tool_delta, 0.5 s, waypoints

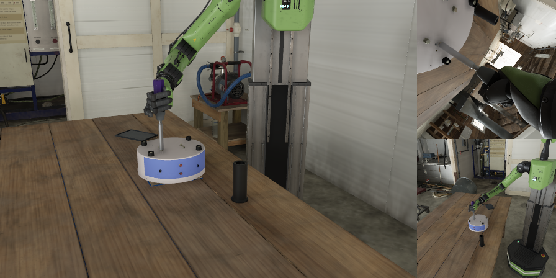R -191 271 1129, -71 16 -69, 70 14 -70, 0, tips 35 65 102, 20 37 69, 6 37 68, -9 33 64. Base. Camera 508, 0 31 95, 100 1 0

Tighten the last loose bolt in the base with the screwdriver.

R507499500500500500500t498506495i501507487m499509489r500509488 B500500500
